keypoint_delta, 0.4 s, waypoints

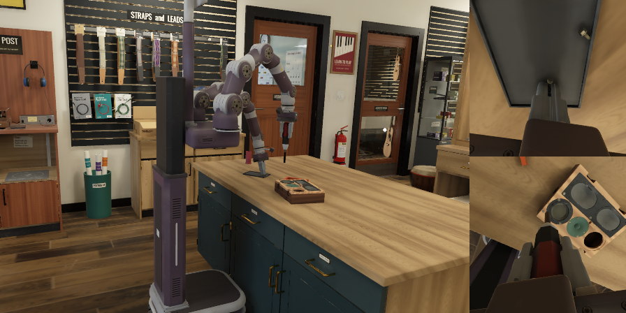R 274 256 1931, 0 100 0, 90 0 -43, 32. L 192 535 2250, 19 97 -17, 68 0 73, 2. Base. Camera 554, 1 19 98, 100 -3 0

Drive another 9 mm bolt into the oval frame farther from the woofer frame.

R500499500529500487472500514 L501500500496501497502500503 B500500500
